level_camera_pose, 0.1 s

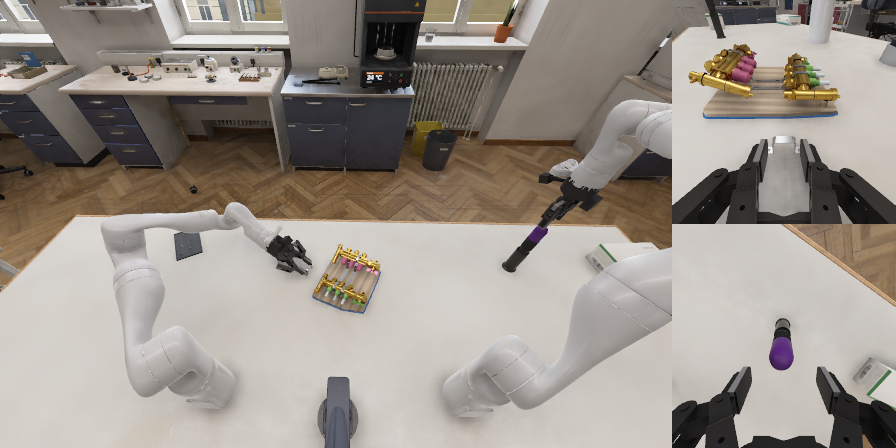R 656 563 542, 0 100 0, 88 0 48, 71. L -120 802 534, 81 44 -39, -44 0 -90, 37. Camera 826, 0 73 68, 100 0 0
R664641386500600500588500548071 L470700384581544461456500410037

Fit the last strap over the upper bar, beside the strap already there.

L470700383579547461456500410037
